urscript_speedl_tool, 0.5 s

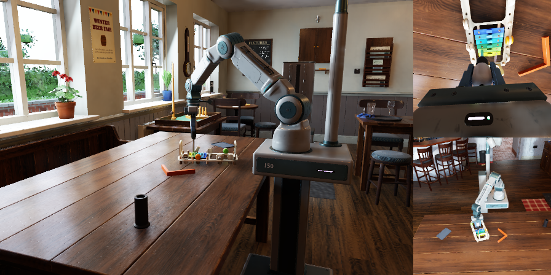R -68 273 1633, 0 100 -1, -4 -1 -100, 34. Base. Camera 444, 0 19 98, 100 0 0

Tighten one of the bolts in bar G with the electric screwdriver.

speedl(in_tool([-0.001, 0.001, 0.005, 0.01, -0.01, 0.00]), a=5)
rq_move(255)
set_base([0.000, 0.000, 0.000])
